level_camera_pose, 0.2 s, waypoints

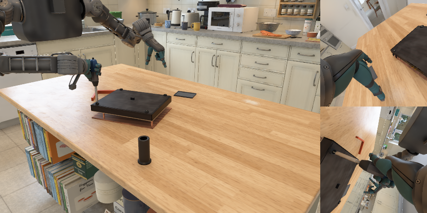R -245 312 1149, 82 34 46, -49 2 87, 0, tips 65 97 78, 21 32 75, 5 29 62, -11 30 63. L -24 332 1414, 0 100 0, -85 0 52, 72, tips 15 13 123, 15 -106 124, 6 -44 75, -10 -40 66. Base. Camera 521, 0 38 92, 100 1 0
R439578537582534546451502587000t500500500i500500500m500500500r500500500 L494583603500600500415500552072t500500500i500500500m500500500r500500500 B500500500

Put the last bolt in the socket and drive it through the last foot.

R438578537582534546451503587000t500499502i500501495m500504496r500503497 Lt500500501
